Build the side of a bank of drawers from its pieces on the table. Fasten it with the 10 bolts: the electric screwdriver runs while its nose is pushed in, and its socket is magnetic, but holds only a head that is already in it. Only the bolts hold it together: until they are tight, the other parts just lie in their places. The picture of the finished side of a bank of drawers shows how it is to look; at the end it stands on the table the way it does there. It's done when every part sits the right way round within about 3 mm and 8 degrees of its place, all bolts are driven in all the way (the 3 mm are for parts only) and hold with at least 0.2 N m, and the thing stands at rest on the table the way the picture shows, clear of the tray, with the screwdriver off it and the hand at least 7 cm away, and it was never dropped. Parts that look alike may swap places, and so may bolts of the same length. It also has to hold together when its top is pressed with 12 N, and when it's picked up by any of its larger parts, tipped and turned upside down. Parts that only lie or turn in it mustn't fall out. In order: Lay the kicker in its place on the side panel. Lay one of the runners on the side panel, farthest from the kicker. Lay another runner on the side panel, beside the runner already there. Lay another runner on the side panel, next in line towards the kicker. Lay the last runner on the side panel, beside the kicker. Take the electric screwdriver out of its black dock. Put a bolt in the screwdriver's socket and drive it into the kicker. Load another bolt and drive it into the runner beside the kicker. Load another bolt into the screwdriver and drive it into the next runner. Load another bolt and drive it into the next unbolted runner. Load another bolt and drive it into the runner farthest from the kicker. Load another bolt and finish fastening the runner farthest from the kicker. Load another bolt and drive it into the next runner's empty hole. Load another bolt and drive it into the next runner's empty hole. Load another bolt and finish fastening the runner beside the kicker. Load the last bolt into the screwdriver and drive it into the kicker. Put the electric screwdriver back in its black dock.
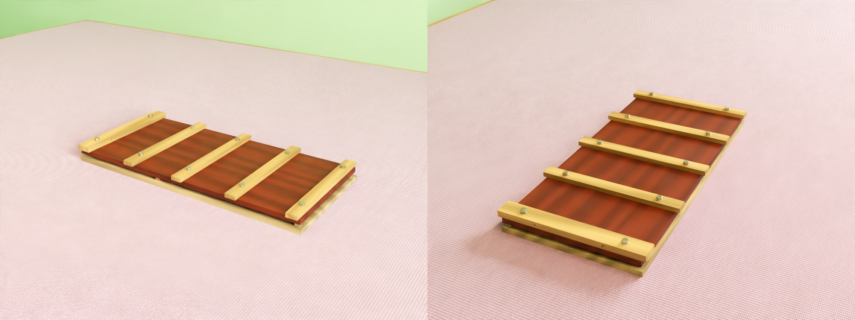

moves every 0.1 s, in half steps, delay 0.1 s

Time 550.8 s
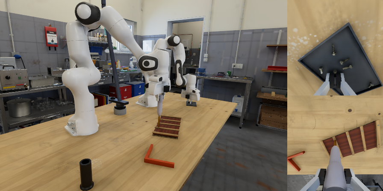C514 R524568500500600500560500580034e424454500 L617617658500600500564500423002e562470667

hold
hold
R497510500
hold
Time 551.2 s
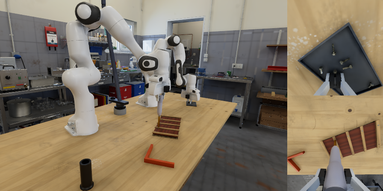C514 R524568500500600500560500580034e424454499 L617617658500600500564500423002e562470667

R497512500
hold
hold
hold
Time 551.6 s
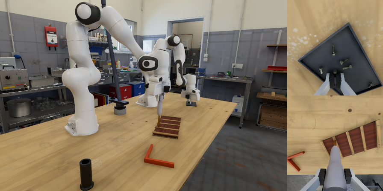C514 R524568500500600500560500580034e424454499 L617617658500600500564500423002e562470667

hold
hold
hold
hold
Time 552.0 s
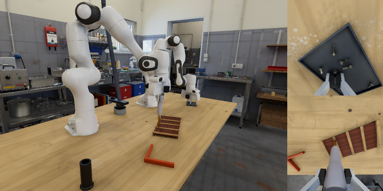C514 R524568500500600500560500580034e424454499 L617617658500600500564500423002e562470667

hold
hold
R499510499
hold
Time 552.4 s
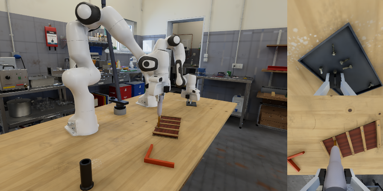C514 R524568500500600500560500580034e424454499 L617617658500600500564500423002e562470667

hold
R497510500
hold
hold
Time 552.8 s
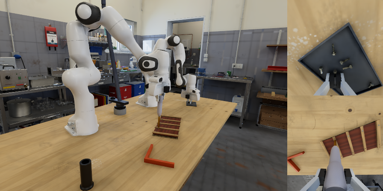C514 R524568500500600500560500580034e424454499 L617617658500600500564500423002e562470667

hold
hold
hold
hold
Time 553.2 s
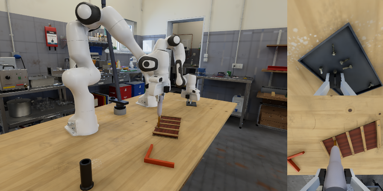C514 R524568500500600500560500580034e424454499 L617617658500600500564500423002e562470667

hold
hold
hold
hold
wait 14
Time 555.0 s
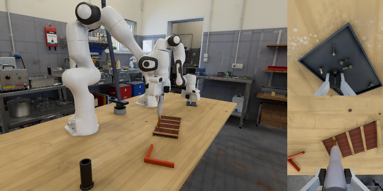C514 R524568500500600500560500580034e424454499 L617617658500600500564500423002e562470667

hold
hold
hold
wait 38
R500506500 L500496500
